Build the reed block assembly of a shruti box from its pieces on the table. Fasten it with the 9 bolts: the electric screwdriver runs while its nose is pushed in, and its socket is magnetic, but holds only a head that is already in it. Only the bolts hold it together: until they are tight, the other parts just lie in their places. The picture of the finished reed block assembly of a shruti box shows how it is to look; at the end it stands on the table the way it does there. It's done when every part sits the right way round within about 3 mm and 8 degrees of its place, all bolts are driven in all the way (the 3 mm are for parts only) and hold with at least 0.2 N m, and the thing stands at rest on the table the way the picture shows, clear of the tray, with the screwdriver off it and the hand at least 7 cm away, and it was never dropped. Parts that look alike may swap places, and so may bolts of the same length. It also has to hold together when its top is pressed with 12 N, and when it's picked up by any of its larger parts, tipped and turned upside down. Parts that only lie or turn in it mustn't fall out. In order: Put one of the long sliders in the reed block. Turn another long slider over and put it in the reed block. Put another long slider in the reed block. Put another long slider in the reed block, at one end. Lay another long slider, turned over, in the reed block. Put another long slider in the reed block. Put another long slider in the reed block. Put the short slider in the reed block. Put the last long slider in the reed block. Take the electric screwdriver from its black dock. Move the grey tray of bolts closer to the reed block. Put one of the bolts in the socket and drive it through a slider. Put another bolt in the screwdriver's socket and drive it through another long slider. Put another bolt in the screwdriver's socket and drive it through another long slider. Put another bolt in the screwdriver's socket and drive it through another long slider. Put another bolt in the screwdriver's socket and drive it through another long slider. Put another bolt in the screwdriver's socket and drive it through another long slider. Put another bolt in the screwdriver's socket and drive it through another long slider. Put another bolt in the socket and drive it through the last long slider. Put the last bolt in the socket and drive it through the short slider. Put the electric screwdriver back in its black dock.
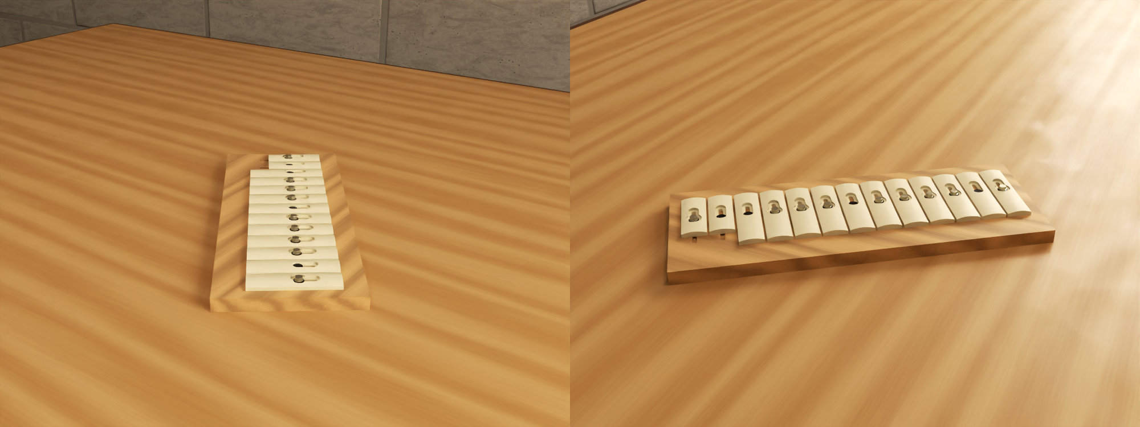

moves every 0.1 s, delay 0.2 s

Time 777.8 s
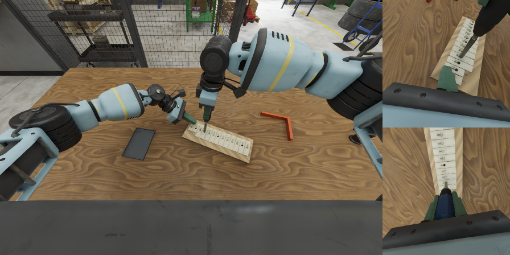C555 R514592328500600500471500404029e584538296 L504620338576563486481501402000e412564291 E500555

hold
hold
hold
Re499525500
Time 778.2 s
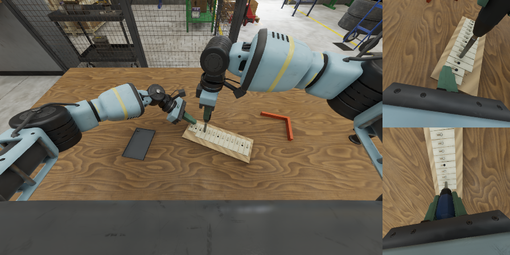C555 R514593328500600500471500404029e584538295 L504620338576563486481501402000e412564291 E500555

R500505501
hold
R501504501
hold
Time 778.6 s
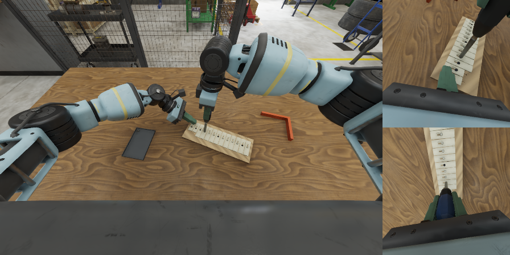C555 R514592328500600500471500404029e584544295 L504619338576563486481501402000e412564291 E500555

hold
R500505501
hold
hold
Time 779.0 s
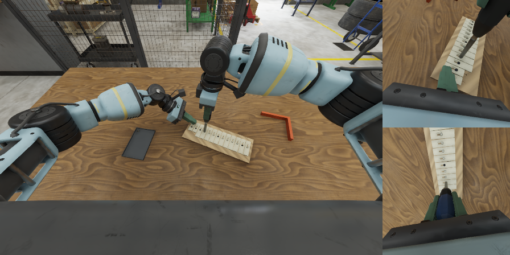C555 R514593328500600500471500404029e584544295 L504620338576563486481501402000e412564291 E500555

R501505501
hold
hold
R500505501
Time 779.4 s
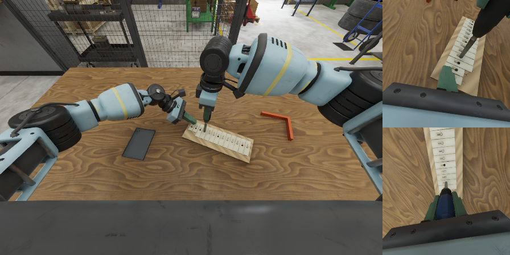C555 R514593328500600500471500404029e584544295 L504620338576563486481501402000e412564291 E500555

hold
R501506501
hold
hold
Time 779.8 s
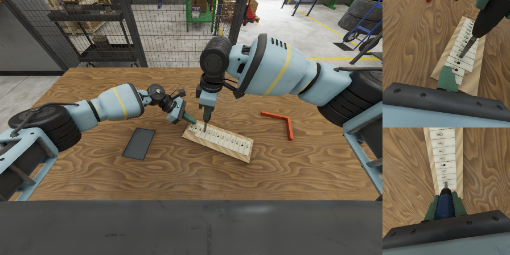C555 R514593328500600500471500404029e584544295 L504620338576563486481501402000e412564291 E500555

hold
hold
hold
hold
